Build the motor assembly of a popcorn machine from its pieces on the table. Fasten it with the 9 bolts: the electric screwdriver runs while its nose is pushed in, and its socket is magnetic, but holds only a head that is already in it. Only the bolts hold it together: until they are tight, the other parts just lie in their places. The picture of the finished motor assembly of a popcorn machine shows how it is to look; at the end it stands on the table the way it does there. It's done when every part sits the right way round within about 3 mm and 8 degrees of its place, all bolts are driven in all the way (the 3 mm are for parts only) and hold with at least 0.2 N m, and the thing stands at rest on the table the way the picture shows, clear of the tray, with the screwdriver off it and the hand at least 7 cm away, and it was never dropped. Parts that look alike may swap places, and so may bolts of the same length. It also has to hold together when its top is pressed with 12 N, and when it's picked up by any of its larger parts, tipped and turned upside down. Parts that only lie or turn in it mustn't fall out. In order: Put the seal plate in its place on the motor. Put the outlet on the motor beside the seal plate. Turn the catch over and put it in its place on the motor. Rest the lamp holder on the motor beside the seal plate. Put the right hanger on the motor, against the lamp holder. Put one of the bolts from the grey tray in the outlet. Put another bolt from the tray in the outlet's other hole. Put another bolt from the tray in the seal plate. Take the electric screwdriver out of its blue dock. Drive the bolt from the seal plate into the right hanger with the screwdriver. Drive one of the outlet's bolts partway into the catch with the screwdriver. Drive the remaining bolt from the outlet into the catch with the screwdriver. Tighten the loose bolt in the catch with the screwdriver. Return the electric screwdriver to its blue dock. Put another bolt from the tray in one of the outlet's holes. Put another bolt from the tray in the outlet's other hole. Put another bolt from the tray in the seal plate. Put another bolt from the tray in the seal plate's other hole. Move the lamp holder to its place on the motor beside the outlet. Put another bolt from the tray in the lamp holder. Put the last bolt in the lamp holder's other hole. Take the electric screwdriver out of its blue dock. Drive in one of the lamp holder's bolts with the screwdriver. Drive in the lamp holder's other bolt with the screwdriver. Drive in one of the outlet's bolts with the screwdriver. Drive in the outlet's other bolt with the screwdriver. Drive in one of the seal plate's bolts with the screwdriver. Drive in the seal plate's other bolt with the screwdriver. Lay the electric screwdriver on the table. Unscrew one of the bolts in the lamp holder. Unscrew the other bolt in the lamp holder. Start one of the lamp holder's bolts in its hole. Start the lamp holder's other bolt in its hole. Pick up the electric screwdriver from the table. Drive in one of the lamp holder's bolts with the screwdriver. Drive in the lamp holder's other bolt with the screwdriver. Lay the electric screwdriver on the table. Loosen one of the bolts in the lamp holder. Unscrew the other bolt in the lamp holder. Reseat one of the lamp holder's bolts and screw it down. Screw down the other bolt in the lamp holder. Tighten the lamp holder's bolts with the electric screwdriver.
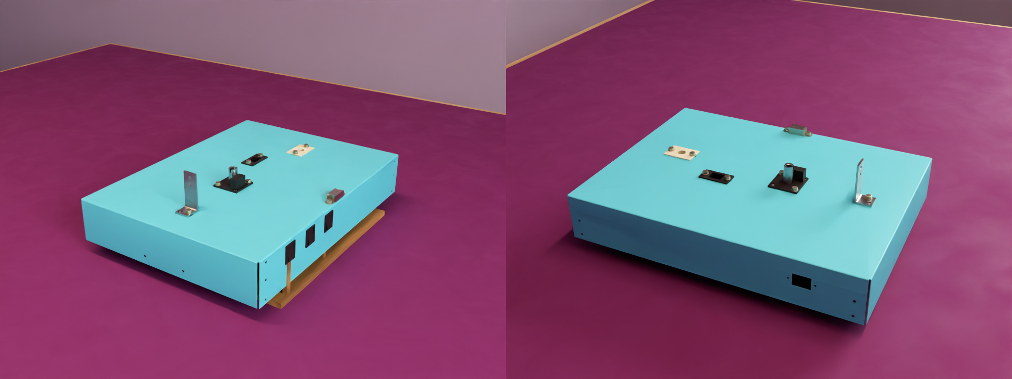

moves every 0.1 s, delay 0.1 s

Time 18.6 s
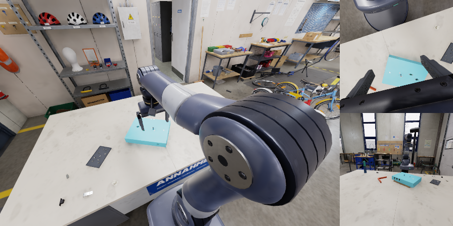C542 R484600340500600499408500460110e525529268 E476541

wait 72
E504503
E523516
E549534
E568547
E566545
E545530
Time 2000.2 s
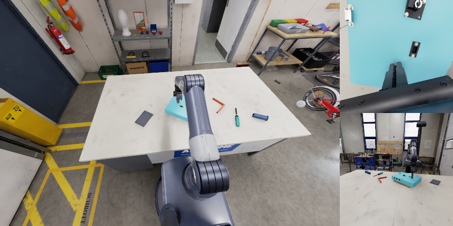C554 R513695423500600499514499401005e521588354 E494554

R500500499500450500500
R500500499500451500500
R500500499500466500500
R500500499500485500500
hold
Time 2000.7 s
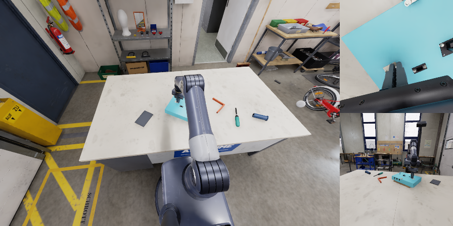C554 R513695423500600499584499445005e521588354 E494554

R500500499500500501500
hold
hold
hold
hold
R500500499500501500514
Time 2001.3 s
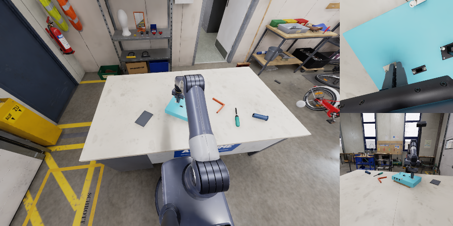C554 R513695423500600499586500448005e521588354 E494554

R500500499500500500507
hold
hold
R501499500500502500500
R501499500500518500500
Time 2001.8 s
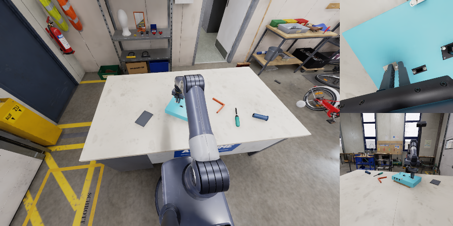C554 R513695423500600499585500448012e521588354 E494554

R501499499500537500500
R501499499500547500500
R501499499500549500500
R501499499500549500500
R501499499500549500500
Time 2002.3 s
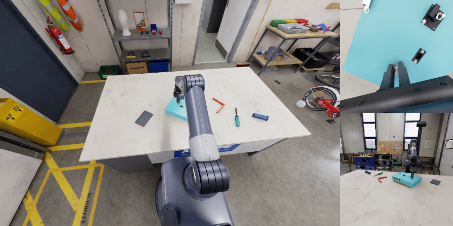C554 R514695423500600499527499404012e521588354 E494554

R500499499500550500500
R500499499500550500500
R500499499500549500500
R500499499500550500500
R500500499500550500500
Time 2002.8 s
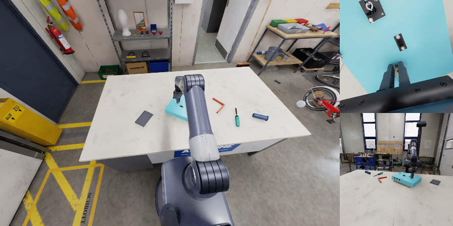C554 R514695423499600499430499429012e521588354 E494554

R501500499500550500500
R501500499500550500500
R501499499500549500500
R500499499500550500500
R500499500500550500500
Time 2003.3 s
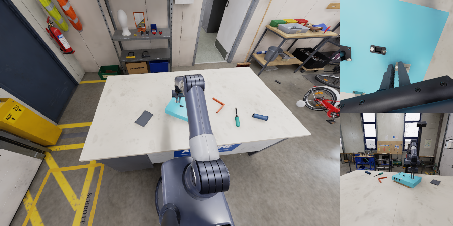C554 R514695423500600499401500516012e521588354 E494554

R500499500500550500500
R500499499500550500500
R500499499500550500500
R501498499500550500500
R501499499500549500500
